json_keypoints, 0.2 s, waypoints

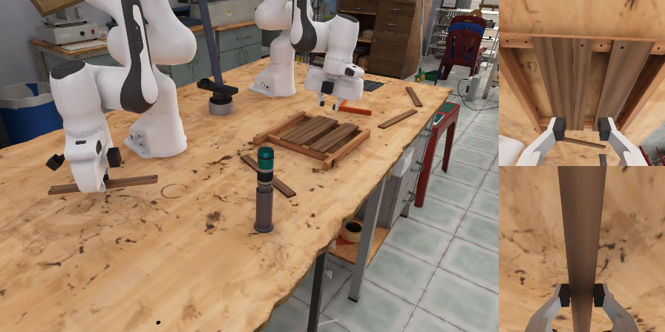R 203 -678 82, 1 6 -100, -70 72 4, 26. L 443 54 113, -4 -15 -99, 100 -1 -4, 38. Camera 935 -1072 560, -51 70 -50, 80 59 0
{"right": {"points": [202.1, -685.5, 202.0, 219.1, -694.8, 81.3, 186.7, -661.7, 83.1]}, "left": {"points": [448.1, 72.0, 231.9, 472.5, 53.4, 112.3, 414.3, 53.9, 114.6]}}

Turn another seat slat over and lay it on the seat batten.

{"right": {"points": [226.0, -653.5, 217.4, 243.4, -647.5, 96.9, 213.2, -617.9, 101.6]}, "left": {"points": [465.6, 99.2, 245.1, 483.6, 57.9, 130.2, 425.8, 55.8, 136.6]}}
